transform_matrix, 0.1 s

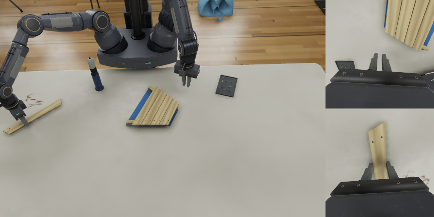R 532 -550 19, 0 0 -100, -76 -66 0, 38. L 402 263 114, 0 1 -100, -41 -91 -1, 12. Base. Camera 1290 173 1011, -63 -2 -77, 1 100 -4
right matrix: 0.655 -0.755 0.004 0.532 -0.755 -0.655 -0.001 -0.550 0.004 -0.003 -1.000 0.019; gripper: 0.038
left matrix: 0.914 -0.406 0.003 0.402 -0.406 -0.914 0.007 0.263 0.000 -0.007 -1.000 0.114; gripper: 0.012
base: 0.000 0.000 0.000

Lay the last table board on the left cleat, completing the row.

right matrix: 0.656 -0.755 0.005 0.532 -0.755 -0.656 -0.001 -0.549 0.004 -0.003 -1.000 0.030; gripper: 0.032
left matrix: 0.914 -0.406 0.002 0.402 -0.406 -0.914 0.005 0.263 0.000 -0.005 -1.000 0.114
